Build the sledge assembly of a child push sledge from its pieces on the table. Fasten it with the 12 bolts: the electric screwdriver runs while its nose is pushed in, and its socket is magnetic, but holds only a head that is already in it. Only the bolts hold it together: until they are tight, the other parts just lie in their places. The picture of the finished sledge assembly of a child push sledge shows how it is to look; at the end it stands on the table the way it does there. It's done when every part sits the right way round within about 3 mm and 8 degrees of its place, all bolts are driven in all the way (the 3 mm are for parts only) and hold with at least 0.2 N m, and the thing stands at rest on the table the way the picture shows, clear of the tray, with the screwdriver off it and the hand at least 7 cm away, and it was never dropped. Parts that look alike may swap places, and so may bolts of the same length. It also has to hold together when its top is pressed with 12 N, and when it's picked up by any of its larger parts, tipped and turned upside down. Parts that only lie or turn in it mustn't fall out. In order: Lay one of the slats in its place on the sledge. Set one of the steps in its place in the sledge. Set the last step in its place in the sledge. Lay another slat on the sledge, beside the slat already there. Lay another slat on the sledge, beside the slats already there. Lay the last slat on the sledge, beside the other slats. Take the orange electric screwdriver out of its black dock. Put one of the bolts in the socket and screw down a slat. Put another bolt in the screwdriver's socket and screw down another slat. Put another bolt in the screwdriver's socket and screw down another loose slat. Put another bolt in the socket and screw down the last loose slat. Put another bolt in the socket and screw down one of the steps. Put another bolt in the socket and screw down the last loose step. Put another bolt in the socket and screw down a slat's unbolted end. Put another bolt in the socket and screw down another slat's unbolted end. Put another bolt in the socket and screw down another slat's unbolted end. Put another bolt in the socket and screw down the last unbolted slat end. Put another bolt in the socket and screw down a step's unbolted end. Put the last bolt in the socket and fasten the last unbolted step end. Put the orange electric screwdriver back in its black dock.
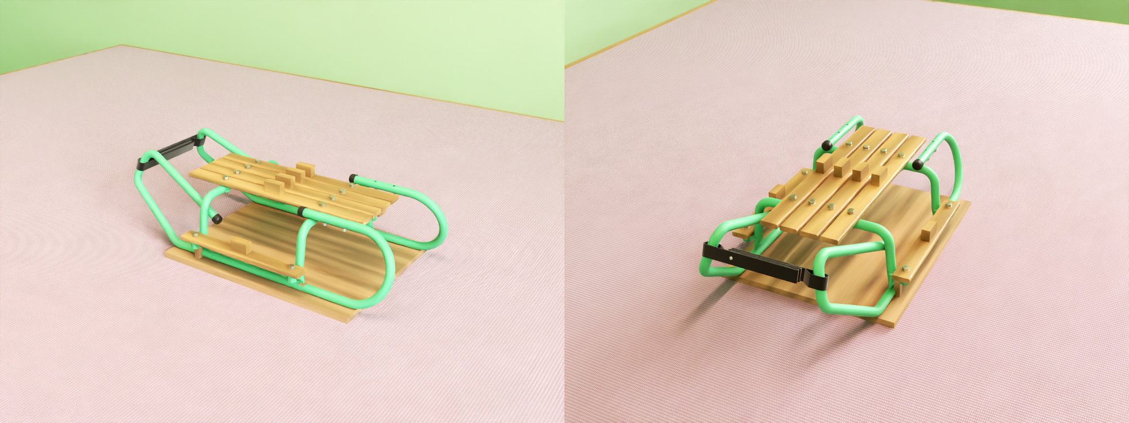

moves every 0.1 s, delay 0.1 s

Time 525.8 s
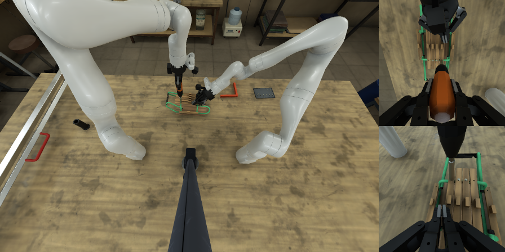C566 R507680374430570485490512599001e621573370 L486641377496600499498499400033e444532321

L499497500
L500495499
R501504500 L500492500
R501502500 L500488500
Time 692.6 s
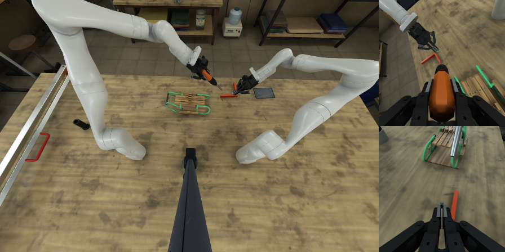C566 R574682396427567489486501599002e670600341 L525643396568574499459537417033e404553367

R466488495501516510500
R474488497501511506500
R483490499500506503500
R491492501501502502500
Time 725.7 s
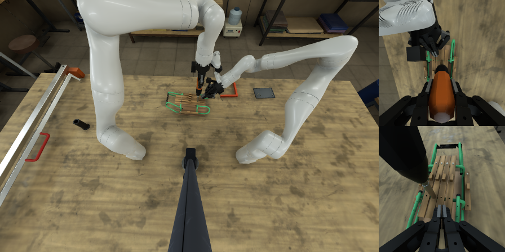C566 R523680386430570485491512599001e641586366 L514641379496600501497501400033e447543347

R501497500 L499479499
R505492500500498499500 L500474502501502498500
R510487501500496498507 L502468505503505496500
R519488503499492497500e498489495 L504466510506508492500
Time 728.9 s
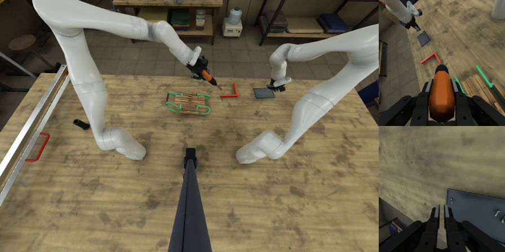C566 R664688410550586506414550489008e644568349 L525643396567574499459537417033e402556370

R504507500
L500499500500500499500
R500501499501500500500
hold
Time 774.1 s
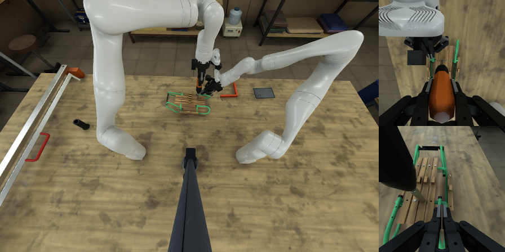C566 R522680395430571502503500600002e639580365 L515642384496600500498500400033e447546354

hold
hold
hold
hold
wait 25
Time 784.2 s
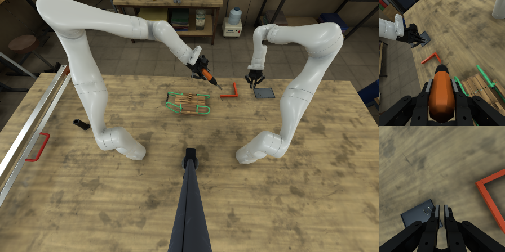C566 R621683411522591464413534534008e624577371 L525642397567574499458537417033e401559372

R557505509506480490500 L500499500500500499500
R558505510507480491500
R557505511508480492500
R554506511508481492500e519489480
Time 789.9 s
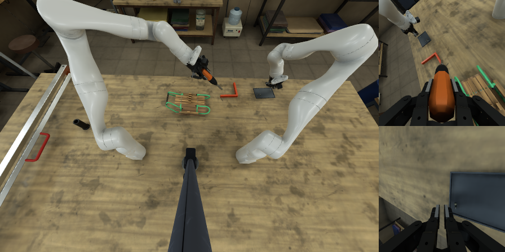C566 R665694420551586503414551496008e638573359 L525642397568574499458537417033e400559372

R500508501
R499505500500499500500
R500503499500498500500
R499502499500497500500
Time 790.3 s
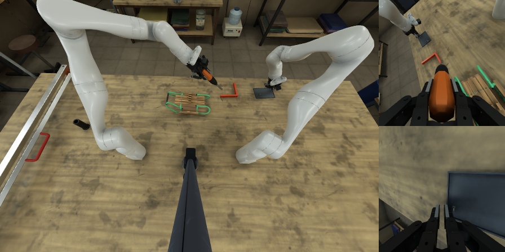C566 R665696420551586504414551495008e638574360 L525642397568574499458537417033e400559372

R499501500500495500500
R498500501500490500500
R497500500500486500500e507494489
R496500500501483500500
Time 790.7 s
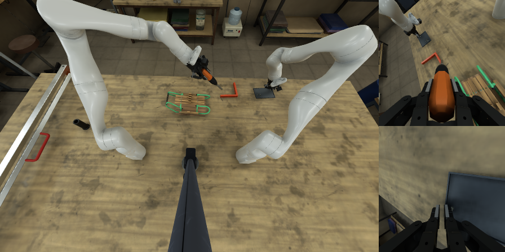C566 R664696420550586510416551483008e639572358 L525642397568574499458537417033e400559372

R496501499501482500500
R496501499500482500500
R497500498500483500500
R496500498500485500500
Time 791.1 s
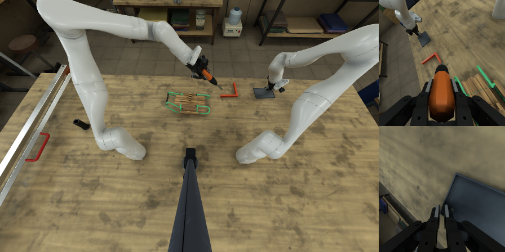C566 R662696420546586523423551462008e642569352 L525642397568573499458537417033e400559373

R496500497500487500500
R497500498500491501500
R499499499500495501500
R500496501
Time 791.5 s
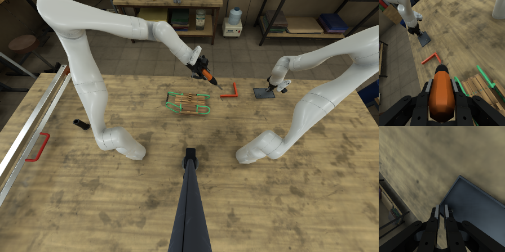C566 R661696420541586529428550452008e644567348 L525643397568574499458537417033e400559372

R501493502499501501500
R501492502498506504500e510504494
R498494501496509508500e520513493
R498497500494511510500e524520495
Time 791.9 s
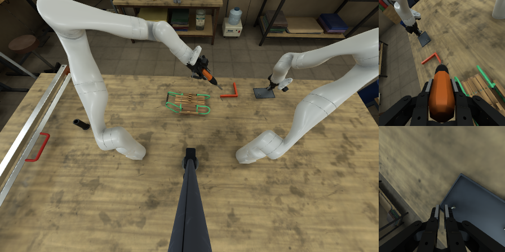C566 R661693420537590522421543456008e647568346 L525642397568574499459537417033e400559372

R497499500494511511500e522522497
R497500501495511511500e522525498
R497501501496511510500e528534497
R497501501496511510500e532543496
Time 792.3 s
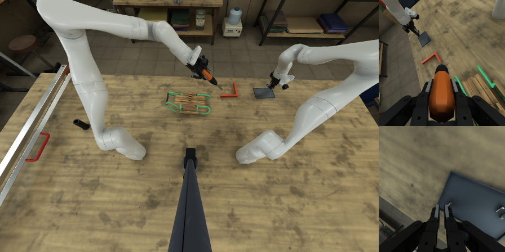C566 R659693420527595512411530466008e657579344 L525642397568574499459537417033e400559372

R497501501496513513500e532550497
R497499501496516516500e527550498
R498499501496517516500e518540500
R498500502497513513500
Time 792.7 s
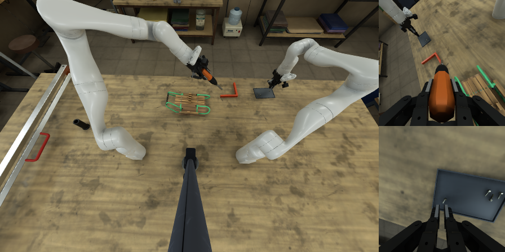C566 R658693421506600503401506487008e668597343 L525642397568574499458537417033e400559372

R498501502498508509500
R498501501499504504500
hold
hold
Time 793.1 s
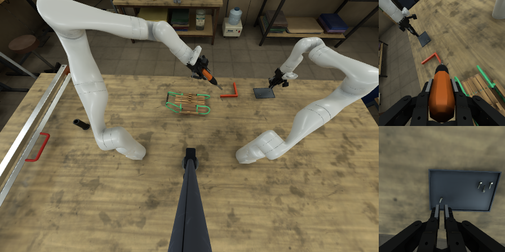C566 R658693421501600501400501492008e669600343 L525642397568574499458537417033e400559372

hold
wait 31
R500500500500502500500
R501501500500505500500
R502503500500508500500
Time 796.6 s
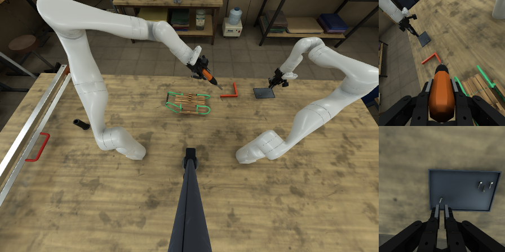C566 R658693421501600501400501494008e669600343 L525642397568574499458537417033e400559372

R502505501500511500500
R501507501501511500500
R501509501500510500500
R502509500500507500500
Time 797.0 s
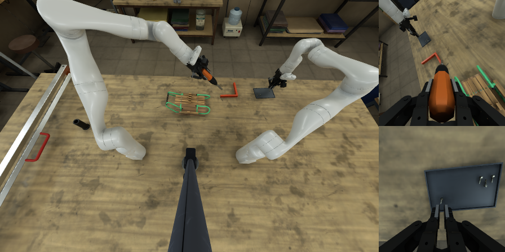C566 R659695421501600501400501509008e669601344 L525642397568574499458537417033e400559372

R501507500
R501505499500501500500
R501505499
R500504500
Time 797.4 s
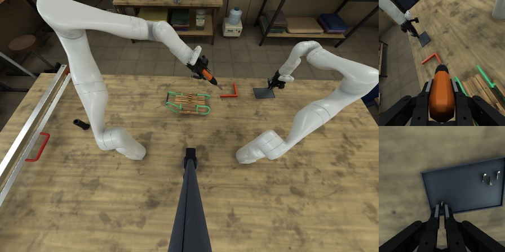C566 R659699421501600501401501514008e669602344 L525642397568574499458537417033e400559372

hold
R500501500
R500501500500500500495
hold
hold
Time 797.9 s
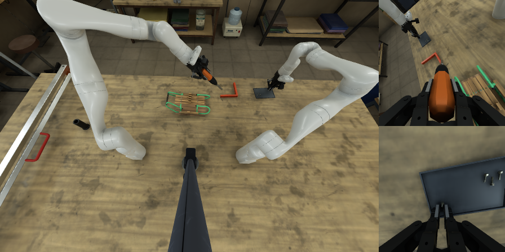C566 R659699421501600501401501514003e669602344 L525642397568574499458537417033e400559372

hold
hold
hold
hold
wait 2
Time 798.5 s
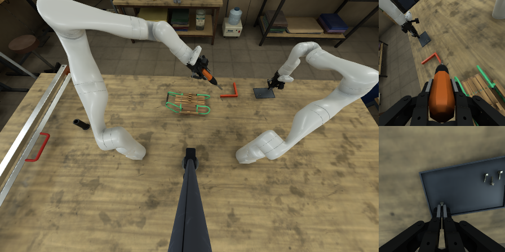C566 R659699421501600501401501514002e669602344 L525642397568574499458537417033e400559372

hold
hold
hold
hold
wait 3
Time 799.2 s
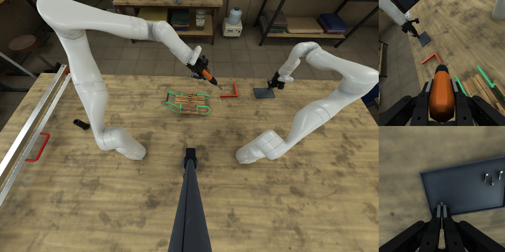C566 R659699421501600501401501514002e669602344 L525642397568574499458537417033e400559372

hold
hold
hold
hold
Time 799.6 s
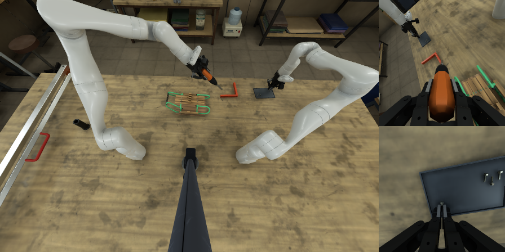C566 R659699421501600501401501514002e669602344 L525642397568574499458537417033e400559372

hold
hold
R500499499
R498496499e501501499
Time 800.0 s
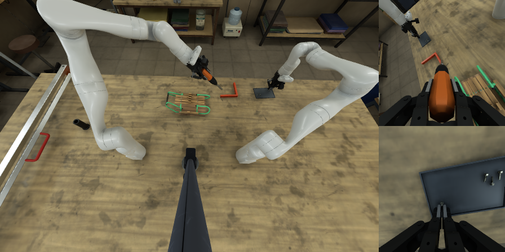C566 R659699421501600501401501514002e669602344 L525642397568574499458537417033e400559372

R493492498498503500500
R485489497496507501500
R473488494493512502500
R465488490489517503500
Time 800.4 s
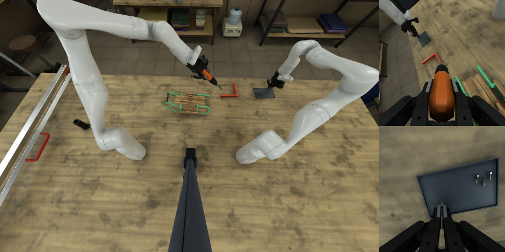C566 R655696419500600497402501521002e667600347 L525642397568574499458537417033e400559372

R455489488487520504500
R449490486486522506500e484500521
R447492485486523507500
R448492485487524508500
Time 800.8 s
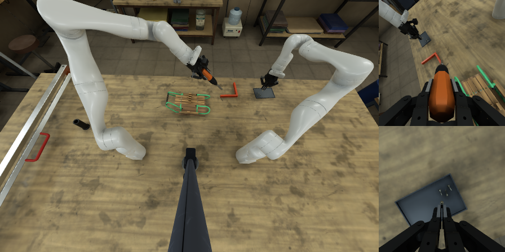C566 R633691413488597479415501553002e660599355 L525642397568574499458537417033e400559372

R447492486488524510500
R447491486488523512500e502509502
R447492487489523513500
R448492487490524513500
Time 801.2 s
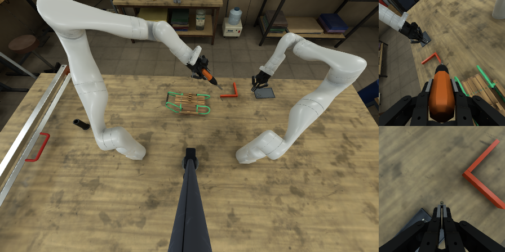C566 R611688407465589471437501578002e660600356 L525642397568574499458537417033e400559372

R448492487492524514500
R446491486493524515500e521511478
R450491487495523515500
R453490488496522515500
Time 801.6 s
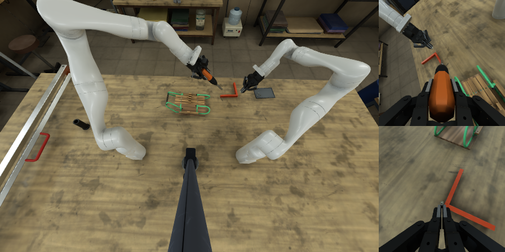C566 R588685401441577478467501594002e667603349 L525642397568573499459537417033e400559373

R458490489497521515500
R460490490499519514500e522516471
R464490492500517512500
R467489494500514509500e513510481
